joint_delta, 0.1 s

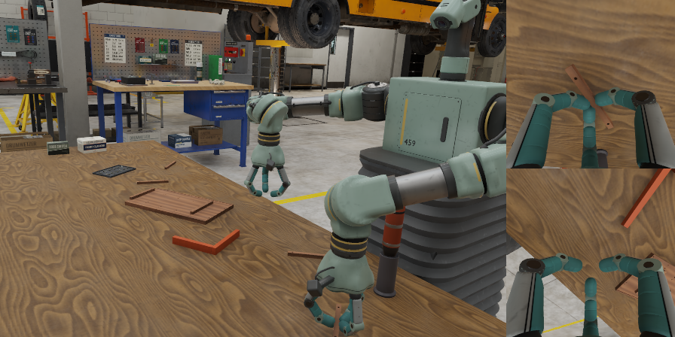R joints 76 55 -75 122 -138 123 -96, 408 -271 110, -2 -4 -100, 48 -88 2, 28, tips 0 -22 133, 19 11 133, -19 11 133. L joints 92 29 -112 76 -107 82 -26, 582 205 34, 0 0 -100, 67 -74 0, 6, tips 0 15 132, 6 -6 131, -7 -6 130. Torso joints 302. Base. Camera 1091 658 502, -54 -80 -27, -83 55 4

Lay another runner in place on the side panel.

R500500499499500500499501t500500500i500500500m500500500 L534473507563496525535494t500492496i494506495m506506495 B500500500
